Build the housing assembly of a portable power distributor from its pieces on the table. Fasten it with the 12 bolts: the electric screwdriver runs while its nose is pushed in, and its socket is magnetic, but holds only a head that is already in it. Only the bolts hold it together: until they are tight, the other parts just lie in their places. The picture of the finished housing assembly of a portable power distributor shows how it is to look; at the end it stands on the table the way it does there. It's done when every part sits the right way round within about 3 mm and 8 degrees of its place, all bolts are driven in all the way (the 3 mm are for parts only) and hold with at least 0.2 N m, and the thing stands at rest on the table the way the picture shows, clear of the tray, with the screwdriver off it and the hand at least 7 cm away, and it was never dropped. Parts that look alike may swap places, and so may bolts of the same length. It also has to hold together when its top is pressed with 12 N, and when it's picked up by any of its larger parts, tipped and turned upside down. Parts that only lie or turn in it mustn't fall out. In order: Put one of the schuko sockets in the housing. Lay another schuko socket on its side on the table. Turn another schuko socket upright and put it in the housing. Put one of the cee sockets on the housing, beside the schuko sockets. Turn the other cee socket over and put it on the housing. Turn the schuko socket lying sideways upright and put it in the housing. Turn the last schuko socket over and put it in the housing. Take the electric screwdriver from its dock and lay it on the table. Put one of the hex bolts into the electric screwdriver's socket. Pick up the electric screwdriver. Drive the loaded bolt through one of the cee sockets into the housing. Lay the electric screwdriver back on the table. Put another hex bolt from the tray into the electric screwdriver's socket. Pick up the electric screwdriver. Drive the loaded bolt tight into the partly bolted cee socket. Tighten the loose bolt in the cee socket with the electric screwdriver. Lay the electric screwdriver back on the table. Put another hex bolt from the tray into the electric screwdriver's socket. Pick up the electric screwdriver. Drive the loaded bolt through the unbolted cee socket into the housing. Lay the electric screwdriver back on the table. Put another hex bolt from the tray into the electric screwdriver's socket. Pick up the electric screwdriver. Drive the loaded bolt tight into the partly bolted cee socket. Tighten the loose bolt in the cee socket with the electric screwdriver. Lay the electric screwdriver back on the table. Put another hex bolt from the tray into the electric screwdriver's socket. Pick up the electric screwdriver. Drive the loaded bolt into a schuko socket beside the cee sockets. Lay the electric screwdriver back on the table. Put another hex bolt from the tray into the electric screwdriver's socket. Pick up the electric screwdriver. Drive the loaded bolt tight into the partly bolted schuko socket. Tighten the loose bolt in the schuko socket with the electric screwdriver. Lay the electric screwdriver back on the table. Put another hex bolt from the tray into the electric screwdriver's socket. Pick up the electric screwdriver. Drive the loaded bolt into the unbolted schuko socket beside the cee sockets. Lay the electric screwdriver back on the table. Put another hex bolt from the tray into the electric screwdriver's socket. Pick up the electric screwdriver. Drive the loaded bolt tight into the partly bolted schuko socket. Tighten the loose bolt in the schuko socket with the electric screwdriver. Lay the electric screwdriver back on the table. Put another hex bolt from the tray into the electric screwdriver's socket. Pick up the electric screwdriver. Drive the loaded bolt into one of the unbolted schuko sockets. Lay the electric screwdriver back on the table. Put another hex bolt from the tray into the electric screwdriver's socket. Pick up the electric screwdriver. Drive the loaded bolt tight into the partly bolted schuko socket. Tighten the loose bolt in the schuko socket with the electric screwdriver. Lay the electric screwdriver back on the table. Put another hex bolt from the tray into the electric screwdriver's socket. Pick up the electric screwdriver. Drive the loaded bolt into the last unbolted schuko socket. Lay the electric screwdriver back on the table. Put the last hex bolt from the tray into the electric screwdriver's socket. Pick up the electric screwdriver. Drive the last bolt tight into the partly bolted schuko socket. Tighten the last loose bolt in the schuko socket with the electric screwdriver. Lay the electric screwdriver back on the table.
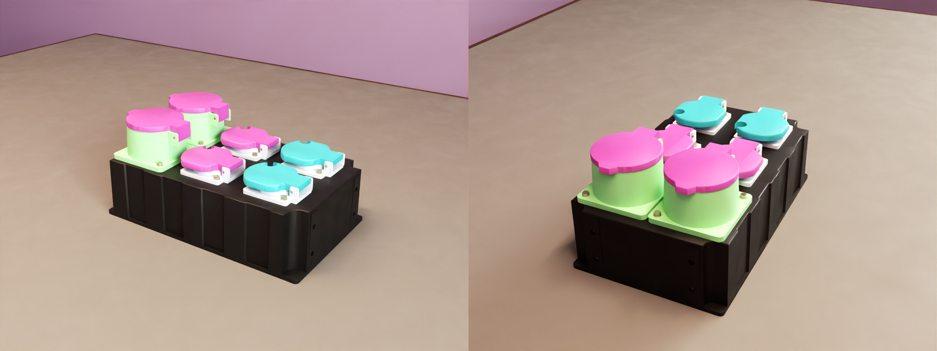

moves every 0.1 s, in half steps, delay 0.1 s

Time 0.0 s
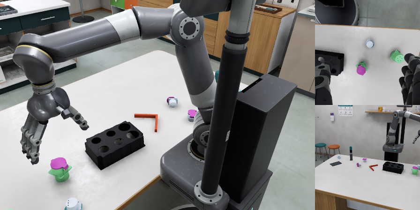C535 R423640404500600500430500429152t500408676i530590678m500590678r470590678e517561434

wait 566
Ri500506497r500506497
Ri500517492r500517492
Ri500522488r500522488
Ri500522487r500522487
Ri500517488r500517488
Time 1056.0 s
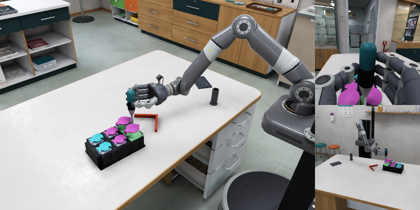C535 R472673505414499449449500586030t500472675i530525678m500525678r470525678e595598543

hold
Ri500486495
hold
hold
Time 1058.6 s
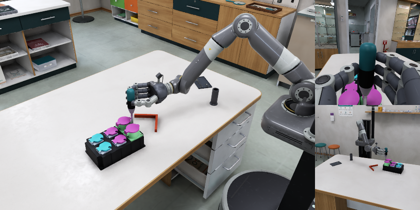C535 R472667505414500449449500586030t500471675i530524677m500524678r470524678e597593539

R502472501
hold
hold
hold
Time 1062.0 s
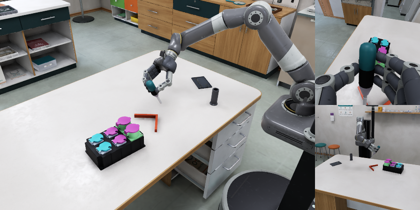C535 R497670527460560430412499548030t500471676i530524677m500524678r470524678e603585536

R550564540534468484500
R552564541536468485500
R551564542537468490500
R549562541539468491500
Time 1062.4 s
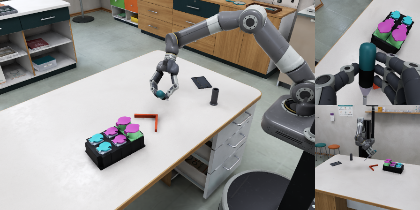C535 R507683535481578440404499530030t500471676i530524677m500524678r470524678e600587535

R549562538538468492500
R549562541538468495500
R551562542539468497500
R554560545540468499500
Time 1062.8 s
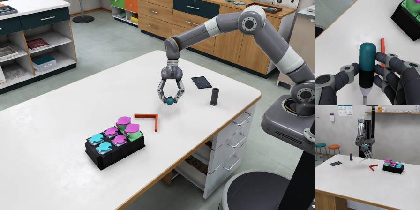C535 R518697545496592461400498506030t500471676i530524677m500524678r470524678e599587532

R552562541537468500500
R549564538534470503500
R538560529529476503500
R531548519523482504500e495498475
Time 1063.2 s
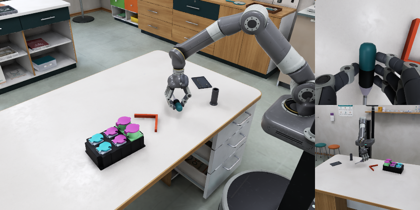C535 R529711555501599487401499483030t500471676i530524677m500524678r470524678e600585527

R521538510516488503500
R510528503
R504518501503498500500
R503510500
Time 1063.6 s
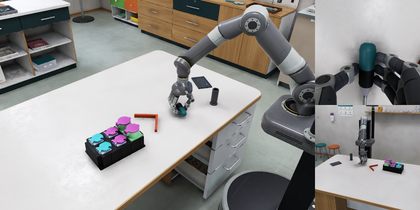C535 R533720558500600499403499474030t500471676i530524677m500524678r470524678e598585524

hold
hold
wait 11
R500500500t500512497i500493498m500493498r500492498
Rt500501500i500499500m500499500r500499500
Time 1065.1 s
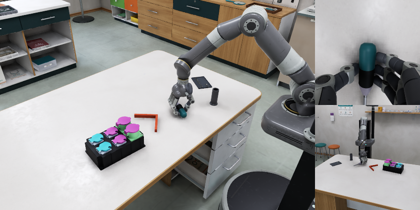C535 R534722558500600499404500474030t500471676i530524677m500524678r470524678e598586524

Rt500499500i500502500m500502500r500501500
Rt500498499i500503500m500503500r500503500
Rt500497499i500504500m500504500r500504500
Rt500493500i500508500m500509500r500510500
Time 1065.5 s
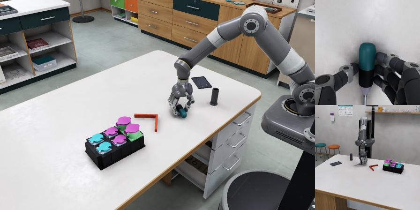C535 R534722558500600499404500474034t500469676i530526678m500526678r470526679e598586524

Rt500491500i500510500m500510500r500511500
Rt500493500
Rt500497500
hold
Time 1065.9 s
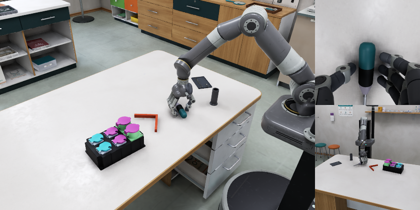C535 R534722558500600499404500474051t500461676i530535678m500536678r470536679e598586524

R501486498
R500458500
R498440499
R498438499
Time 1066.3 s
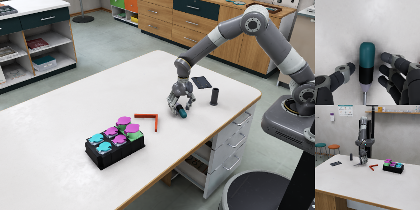C535 R534718558500600499404500474054t500460676i530537678m500537678r470538679e600584523

R498454499
hold
R500496500
hold
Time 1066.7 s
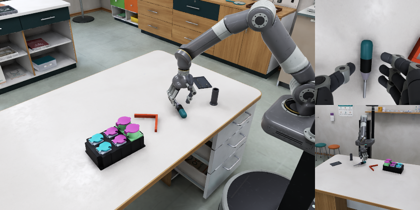C535 R534708558500600499404499474054t500460676i530537678m500537678r470538679e604580522

hold
hold
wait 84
Rt500498501i500504501m500503500r500503500
Rt500486504i500518503m500514503r500523503
